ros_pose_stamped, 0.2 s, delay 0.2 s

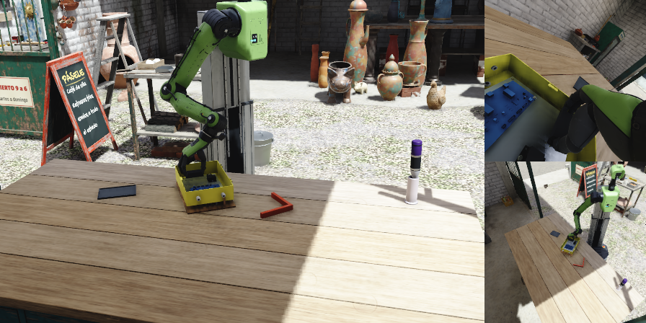R 246 -451 831, -1 -2 -100, -37 -93 2, 49, tips 15 14 124, 23 78 125, 7 78 125, -10 43 56. Base. Camera 1798 -1449 1590, -73 58 -37, 64 77 -3
pose: {position: {x: 0.2455, y: -0.4506, z: 0.8313}, orientation: {x: 0.982, y: -0.188, z: -0.006, w: 0.009}}
gripper: {position: 0.0490}
thumb: {thumb_x: 0.0152, thumb_y: 0.0141, thumb_z: 0.1242}
index: {index_x: 0.0234, index_y: 0.0783, index_z: 0.1254}
middle: {middle_x: 0.0067, middle_y: 0.0781, middle_z: 0.1254}
ring: {ring_x: -0.0102, ring_y: 0.0433, ring_z: 0.0559}
base: {forward: 0.0000, left: 0.0000, turn_left: 0.000}

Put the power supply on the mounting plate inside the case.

pose: {position: {x: 0.2446, y: -0.4511, z: 0.8262}, orientation: {x: 0.981, y: -0.192, z: -0.008, w: 0.005}}
gripper: {position: 0.0340}
thumb: {thumb_x: 0.0168, thumb_y: 0.0372, thumb_z: 0.1202}
index: {index_x: 0.0225, index_y: 0.0676, index_z: 0.1241}
middle: {middle_x: 0.0064, middle_y: 0.0664, middle_z: 0.1225}
